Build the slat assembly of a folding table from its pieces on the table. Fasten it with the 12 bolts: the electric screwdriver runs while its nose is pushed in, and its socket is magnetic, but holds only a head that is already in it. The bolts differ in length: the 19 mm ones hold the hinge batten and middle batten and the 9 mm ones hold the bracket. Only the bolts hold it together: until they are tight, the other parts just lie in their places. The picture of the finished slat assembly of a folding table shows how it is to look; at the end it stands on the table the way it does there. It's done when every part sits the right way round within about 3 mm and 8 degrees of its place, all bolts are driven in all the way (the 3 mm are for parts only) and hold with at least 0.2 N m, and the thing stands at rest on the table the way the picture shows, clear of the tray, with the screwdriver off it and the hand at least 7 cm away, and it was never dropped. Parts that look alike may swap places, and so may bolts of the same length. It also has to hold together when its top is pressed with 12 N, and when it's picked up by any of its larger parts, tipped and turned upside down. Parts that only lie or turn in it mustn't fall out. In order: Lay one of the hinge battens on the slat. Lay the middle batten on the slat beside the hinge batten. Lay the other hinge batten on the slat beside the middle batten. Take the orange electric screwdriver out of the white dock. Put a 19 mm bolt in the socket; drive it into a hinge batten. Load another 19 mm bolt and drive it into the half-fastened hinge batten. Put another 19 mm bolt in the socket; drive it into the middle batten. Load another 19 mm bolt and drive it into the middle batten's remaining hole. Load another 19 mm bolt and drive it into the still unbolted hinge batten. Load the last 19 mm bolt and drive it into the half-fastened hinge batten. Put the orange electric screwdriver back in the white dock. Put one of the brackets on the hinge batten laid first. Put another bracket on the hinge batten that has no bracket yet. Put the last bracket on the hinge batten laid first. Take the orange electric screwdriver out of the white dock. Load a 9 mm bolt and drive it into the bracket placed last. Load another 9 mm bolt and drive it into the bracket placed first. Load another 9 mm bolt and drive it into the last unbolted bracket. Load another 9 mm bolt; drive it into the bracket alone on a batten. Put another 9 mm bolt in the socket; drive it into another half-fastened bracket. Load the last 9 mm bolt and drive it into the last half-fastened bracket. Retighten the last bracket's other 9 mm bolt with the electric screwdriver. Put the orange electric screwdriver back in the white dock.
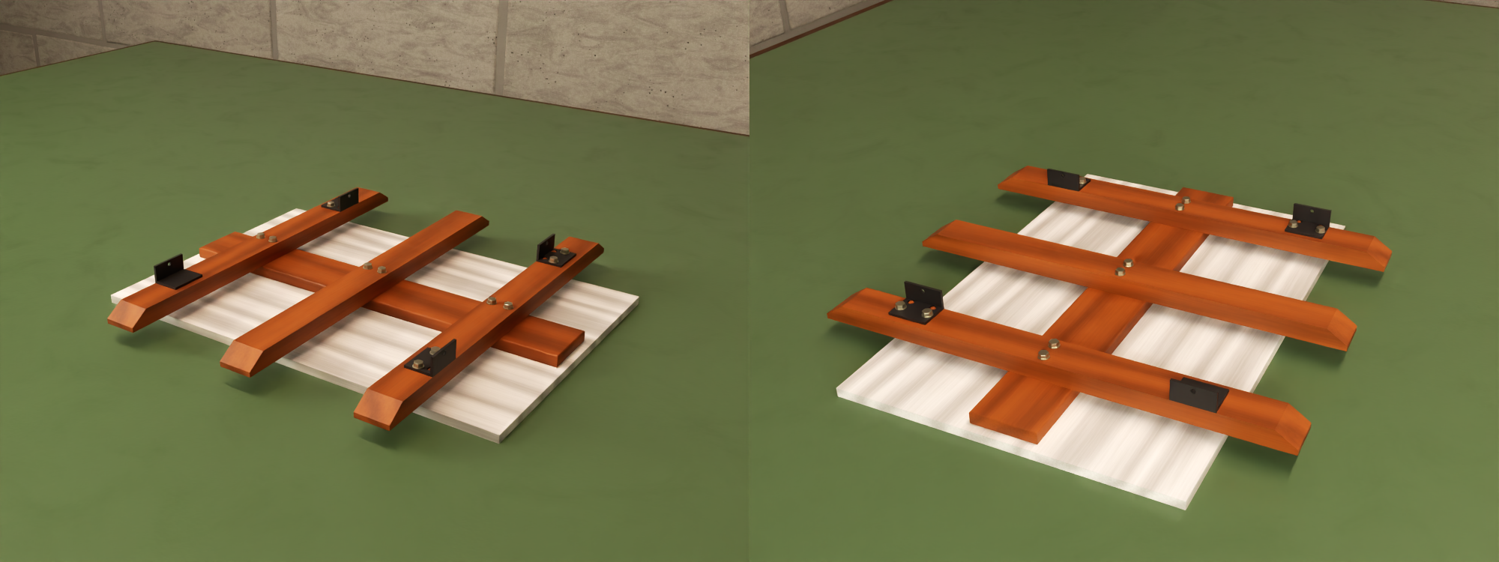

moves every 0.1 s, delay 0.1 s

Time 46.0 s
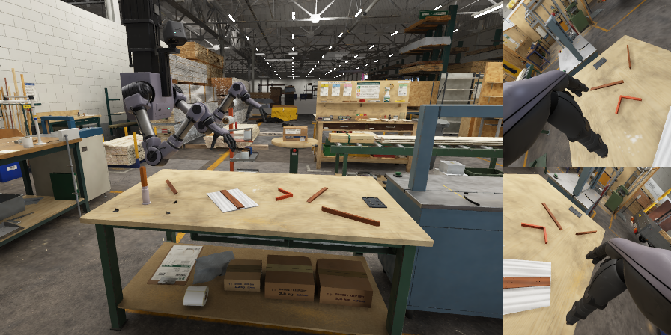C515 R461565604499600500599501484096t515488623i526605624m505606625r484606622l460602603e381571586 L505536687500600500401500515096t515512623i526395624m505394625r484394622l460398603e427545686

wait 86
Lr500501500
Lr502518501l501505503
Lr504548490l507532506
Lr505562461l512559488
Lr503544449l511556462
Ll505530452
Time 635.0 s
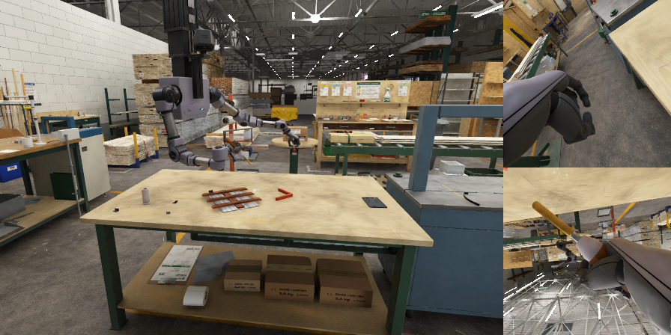C515 R489565667572450548484555582000t535563603i521537568m505536568r489532564l475530561e387583665 L589606824500600500400500494001t516465608i522441610m505457574r489460566l473462559e486546808

R528472490496495495500i499507490m502510490r501509489l500509486
R516483495498497497500i499507490m502510490r501509489l500509486
R506493498499499499500i499507490m502510489r501510489l500509486
Ri499508489m502510489r501510489l500509486
Ri499508490m502510489r501510489l500509486
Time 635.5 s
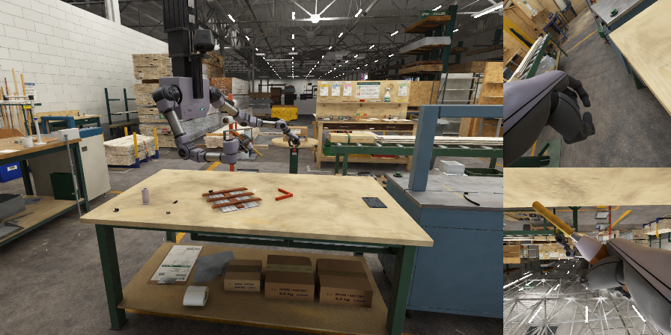C515 R499556664565447554482559579000t535563603i521537568m505536568r489532564l475530561e404578656 L589606824500600500400499495001t516465608i522441610m505457574r489460566l473462559e486546808

Ri499508490m502510490r501509489l500509486
Ri499507490m502510490r501509489l500509486
Ri499507490m502510490r501510489l500509486 B503501496
Ri499507489m502510490r501510489l500509486 B511503487
Ri499508489m502510489r501510489l500509485 B522506474
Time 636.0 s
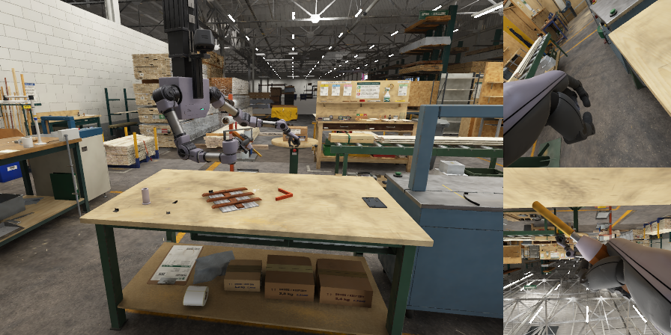C515 R498556663565447554483559579000t535563603i521537568m505536568r489532564l475530561e403578656 L590606823499600500400499495001t516465608i522441610m505457574r489460566l473462559e486546808

Ri499508490m502510489r501509489l500509485 B532509461
Ri499508490m502510490r501509489l500509486 B542512449
Ri499508490m502510490r501510489l500509486 B551514438
Ri499507490m502510490r501510489l500509486 B558515430
Ri499507490m502510490r501510489l500509486 B563515424
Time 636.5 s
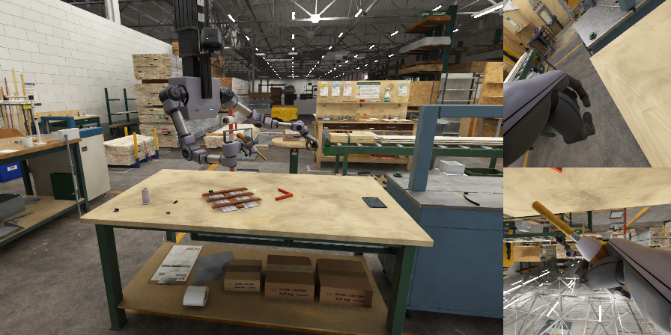C515 R507556640573447542496559581000t535563603i521537568m505536568r489532564l475530561e411578650 L624606782499600500401499512001t516465608i522441610m505457574r489460566l473462559e515546788

Ri499507490m502510490r501509489l500509486 B565516421
R500499499i499508490m502510489r501509489l500509486 B567516419
Ri499508490m502510489r501510489l500509486 B567516419
Ri499507490m502510489r501510489l500509486 B567516420
R500498498499500500500i499507489m502510490r501510489l500509486 B562515425
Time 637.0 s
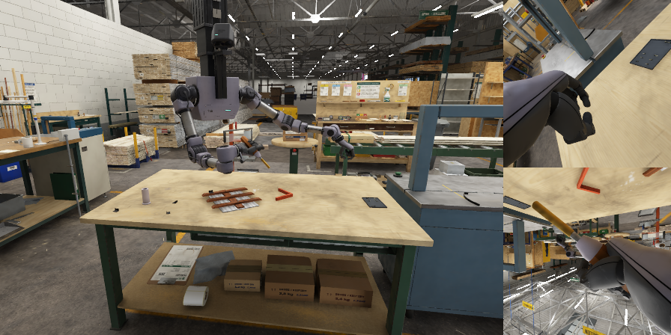C515 R513556597582447520519559579000t535563603i521537568m505536568r489532564l475530561e423578635 L665605702499600500408499539001t516465608i522441610m505457574r489460566l473462559e561546738

R499500501i499507489m502510490r501509489l500509486 B557514431
Ri499508490m502510490r501509489l500509486 B549513440
Ri499508490m502510490r501510489l500509486 B541511449
Ri499508490m502510489r501510489l500509486 B530508462
Ri499508490m502510489r501510489l500509486 B518501475
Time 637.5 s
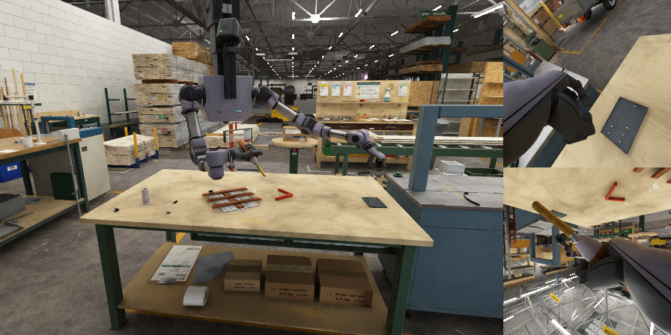C515 R508555565584446502536559572000t535563603i521537568m505536568r489532564l475530561e429578620 L680605633499600500419499558001t516465608i522441610m505457574r489460566l473462559e587546688

Ri499507490m502510489r501509489l500509486 B508498487
Ri499507490m502510490r501509489l500509486
Ri499508490m502510490r501509489l500509486
Ri499508490m502510490r501510489l500509486
Ri499508490m502510489r501510489l500509486
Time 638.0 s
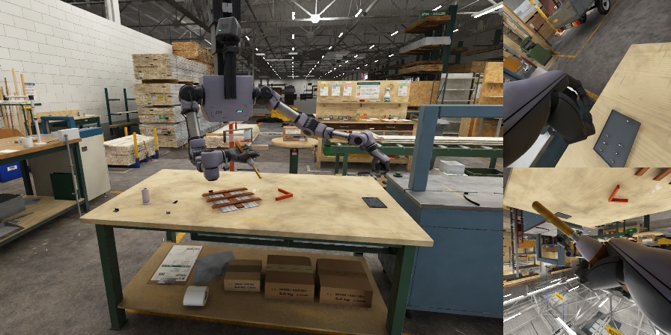C515 R505556561584446499538559571000t535563603i521537568m505536568r489532564l475530561e428578617 L679606624499600500421499561001t516465608i522441610m505457574r489460566l473462559e590546678

Ri499507490m502510489r501509489l500509486
Ri499507490m502510489r501509489l500509486
Ri499507490m502510490r501509489l500509486
Ri499508490m502510490r501510489l500509486
Ri499508490m502510490r501510489l500509486
Ri499507490m502510489r501509489l500509486
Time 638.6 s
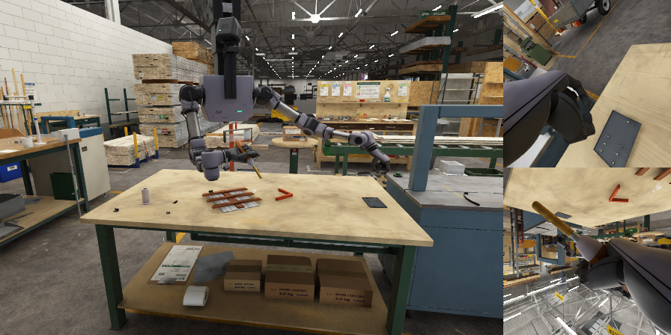C515 R505556561584446499538559571000t535563603i521537568m505536568r489532564l475530561e428578617 L679606623499600500421499561001t516465608i522441610m505457574r489460566l473462559e590546678

Ri499507490m502510489r501509489l500509486
R500502500i499507489m502510489r501509489l500509486 L500503500
R500508500i499508489m502510490r501510489l500509486e500509500 L500509500e500509500
R500516500i499508490m502510490r501510489l500509486e500518500 L500516500e500517501
R500523500i499508490m502510490r501510489l500509486e500526499 L500523500e501525501
R500526500i499508490m502510490r501509489l500509486e500528499 L500527500e500528501
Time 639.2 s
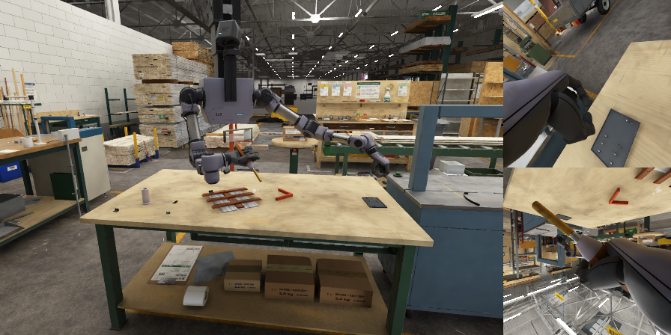C515 R505561561585447499538559571000t535563603i521537568m505536568r489532564l475530561e428581617 L678610623499600500421499561001t516465608i522441610m505457574r489460566l473462559e590549678

R501531499i499507490m502510490r501509489l500509486e500533499 L500532499e500533500
R500534499i499507490m502510489r501509489l500509486e501537499 L500535500e501537501
R500533500i499508490m502510489r501510489l500509486e501541499 L501534500e502539503
R500531500i499508490m502510489r501510489l500509486e501543498 L501532499e503540504
R501528500i499508490m502510490r501510489l500509486e502544498 L501529499e504539505
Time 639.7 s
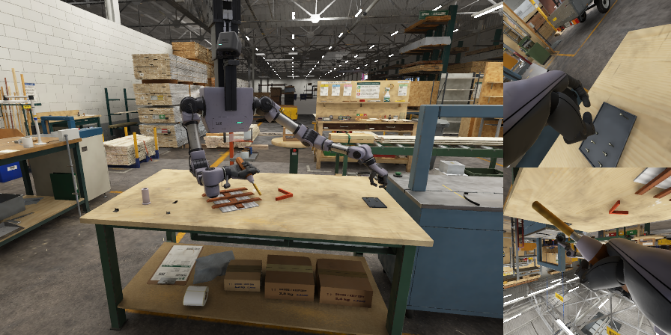C515 R505577561584446499539559571000t535563603i521537568m505536568r489532564l475530561e428594618 L678627623500600500421500561001t516465608i522441610m505457574r489460566l473462559e589563677

R501525499i499507490m502510490r501509489l500509486e502543497 L501525498e505538506
R501517499i499507490m502510490r501509489l500509486e503537497 L502518499e505531507
R501509499i499507490m502510489r501509489l500509486e502529497 L502510499e505523507
Ri499508490m502510489r501510489l500509486e502520497 Le505515506
R500499500i499508490m502510489r501510489l500509486
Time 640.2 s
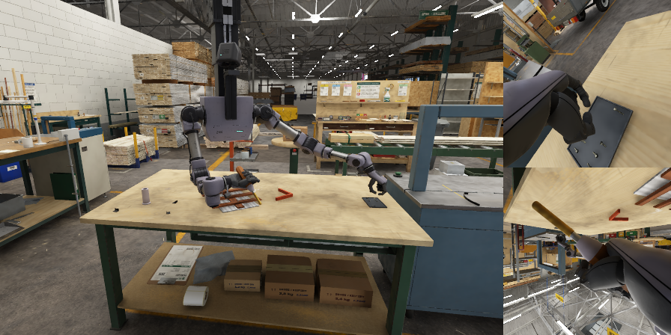C515 R505587560584446499539559571000t535563603i521537568m505536568r489532564l475530561e428606618 L678637623500600500421500561001t516465608i522441610m505457574r489460566l473462559e589575677

Ri499508490m502510490r501510489l500509486
Ri499507490m502510490r501509489l500509486
Ri499507490m502510490r501509489l500509486
Ri499507490m502510490r501509489l500509486
Ri499508490m502510489r501510489l500509486
Ri499508490m502510489r501510489l500509486
Ri499507490m502510489r501509489l500509486
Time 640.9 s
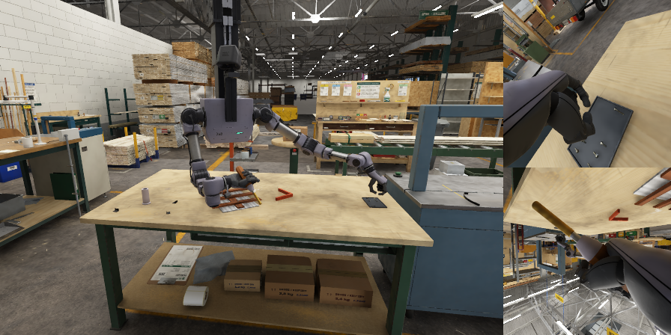C515 R505587561584446499538559571000t535563603i521537568m505536568r489532564l475530561e428609617 L678637623499600500421499561001t516465608i522441610m505457574r489460566l473462559e590577678

Ri499507490m502510490r501509489l500509486
Ri499507490m502510490r501509489l500509486
Ri499508490m502510490r501510489l500509486
Ri499508489m502510490r501510489l500509486
Ri499507489m502510489r501510489l500509485
Ri499507490m502510489r501509489l500509485
Ri499508490m502510489r501509489l500509486
Ri499508490m502510490r501510489l500509486
Ri499508490m502510490r501510489l500509486
Ri499508490m502510490r501510489l500509486
Ri499508490m502510490r501509489l500509486
Ri499507490m502510490r501509489l500509486
Ri499507490m502510489r501510489l500509486
Ri499508490m502510489r501510489l500509486
Ri499508490m502510489r501510489l500509486
Ri499508490m502510490r501509489l500509486
Ri499507490m502510490r501509489l500509486
Ri499507490m502510490r501510489l500509486
Ri499507490m502510490r501510489l500509486
Ri499508490m502510489r501510489l500509486
Ri499508490m502510489r501509489l500509486
Ri499507490m502510489r501509489l500509486
Ri499507490m502510490r501510489l500509486
Ri499507490m502510490r501510489l500509486
Ri499508490m502510490r501510489l500509486
Ri499508490m502510490r501510489l500509486
Ri499507490m502510489r501509489l500509486
Ri499507490m502510489r501509489l500509486
Ri499507490m502510489r501510489l500509486
Ri499508490m502510490r501510489l500509486
Ri499508490m502510490r501510489l500509486
Ri499507490m502510490r501510489l500509486
Ri499507490m502510490r501509489l500509486
Ri499507489m502510489r501509489l500509486 L497501499501500501500t500504501i500496500
Ri499508489m502510489r501510489l500509486 L491503497502501502500t500508501i501493500
Ri499508490m502510489r501510489l500509486 L486504495503501503500t500511501i501490500
Ri499508490m502510490r501510489l500509486 L485505494503501504500t500511500i501489500
Ri499508490m502510490r501510489l500509486 L485505495503501504500t500511500i501489500
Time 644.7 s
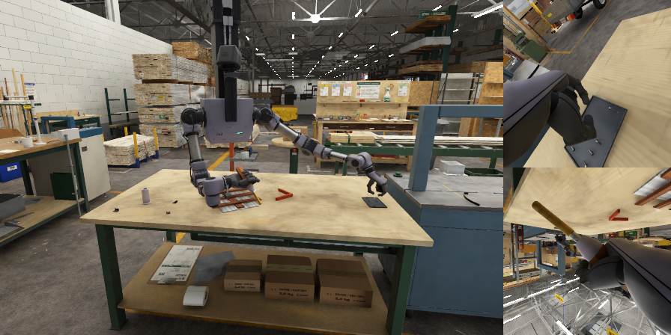C515 R505587561584446499538559571000t535563603i521537568m505536568r489532564l475530561e428609617 L675638622497600503421496562012t516472609i523435610m505457574r489460566l473462559e589578679

Ri499508490m502510490r501510489l500509486 L485504496503501504500t500511503i501489503
Ri499508490m502510490r501510489l500509486 L484505496503501504500t500511507i501489507
Ri499507490m502510490r501510489l500509486 L485506496503501504500t500510510i501492510
Ri499507490m502510489r501509489l500509486 L489510496i500495508
Ri499507490m502510489r501509489l500509486 L495514498501500501500i500497504
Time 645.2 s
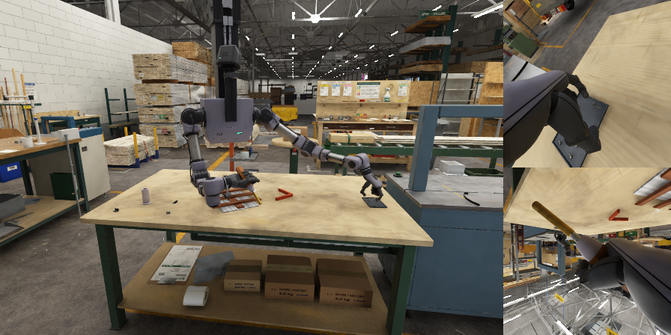C515 R505587561584446499538559571000t535563603i521537568m505536568r489532564l475530561e428609617 L667640620490599508423487563038t515490616i524417617m505457574r489460566l473462559e587580679

Ri499508490m502510489r501510489l500509486 L498514499t500502502i500498502
Ri499508490m502510490r501510489l500509486 L500511500
Ri499508490m502510490r501510489l500509486 L502507501
Ri499507490m502510490r501510489l500509486 L503503503
Ri499507490m502510489r501510489l500509486 L503502505
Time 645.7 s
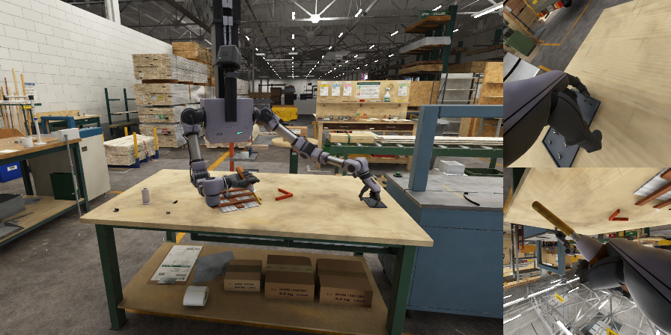C515 R505587561584446499538559571000t535563603i521537568m505536568r489532564l475530561e428609617 L666646620489599509423486562044t515494620i524413622m505457574r489460566l473462559e586582676

Ri499507490m502510489r501510489l500509486 L503503506
Ri499508490m502510489r501510489l500509486 L502504506
Ri499508490m502510490r501510489l500509486 L500504506
Ri499507490m502510490r501510489l500509486 L500501506
Ri499507490m502510490r501510489l500509486 L501500507
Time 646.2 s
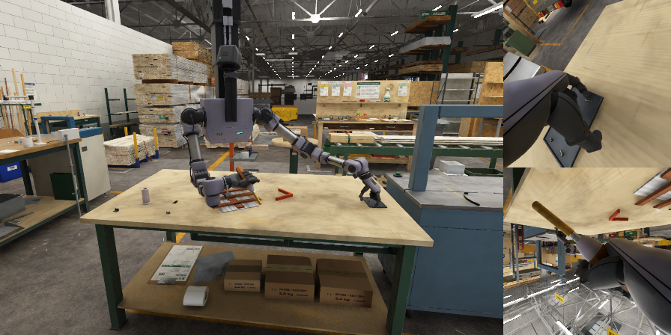C515 R505587561584446499538559571000t535563603i521537568m505536568r489532564l475530561e428609617 L667647622490599509423487563044t515494620i524413622m505457574r489460566l473462559e586582677

Ri499507490m502510490r501510489l500509486 L501500506
Ri499508490m502510489r501510489l500509486 L500500504
Ri499508490m502510489r501510489l500509486 L500498502
Ri499507490m502510489r501510489l500509486 L501494500i500501499
Ri499507490m502510490r501510489l500509486 L501489499t500496495i500504495
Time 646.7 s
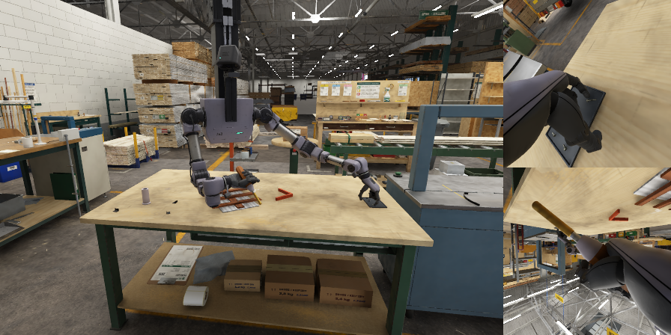C515 R505587561584446499538559571000t535563603i521537568m505536568r489532564l475530561e428609617 L667647625489599509423486562044t515494620i524413622m505457574r489460566l473462559e587581680

Ri499507490m502510490r501510489l500509486 L502485499t500492490i499507490
Ri499508490m502510490r501510489l500509486 L505488499499500499500t500490489i499509489
Ri499508489m502510490r501510489l500509486 L510494497497500497500t500490493i499509493
Ri499507489m502510489r501510489l500509485 L513499496496500496500t500490497i499510497
Ri499507490m502510489r501510489l500509485 L514501495496500495500t500490499i499510499
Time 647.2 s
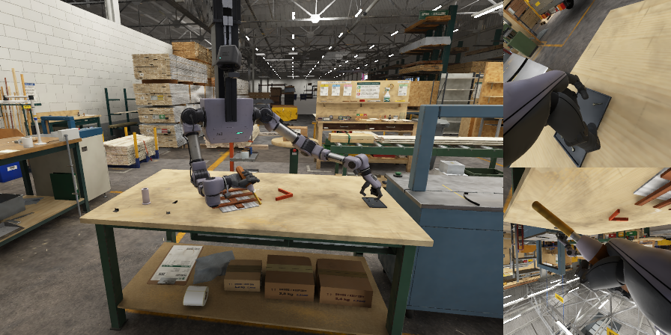C515 R505587561584446499538559571000t535563603i521537568m505536568r489532564l475530561e428609617 L670642624491599507423489563028t515483610i524424610m505457574r489460566l473462559e588579681

Ri499508490m502510490r501510489l500509486 L515502496496500495500t500490500i499511500
Ri499508490m502510490r501510489l500509486 L515502496496500495500t500492500i499511500
Ri499508490m502510490r501510489l500509486 L511501497497500496500i499505500
Ri499508490m502510490r501510489l500509486 L506500498t500496500i500504500
Ri499508490m502510490r501510489l500509486 Li500501500
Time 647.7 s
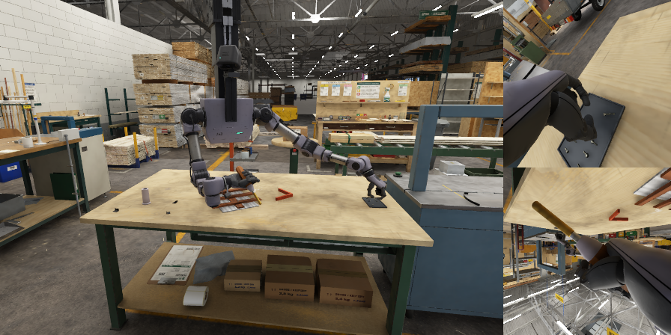C515 R505587561584446499538559571000t535563603i521537568m505536568r489532564l475530561e428609617 L677642622499600500422499563006t515469609i522440610m505457574r489460566l473462559e588579675

Ri499507490m502510489r501510489l500509486 Lt500499497i499508496m500500499r500500499l500500499
Ri499507490m502510489r501509489l500509486 Lt502489493i499515491m500500497r500500497l500500498
Ri499508490m502510489r501510489l500509486 Lt503483490i499519488l500500497
Ri499508490m502510490r501510489l500509486 Lt502486494i499511494m500500497r500500497
Ri499508490m502510490r501510489l500509486 L500500500t499504504i501491505m500500503r500500503l500501502
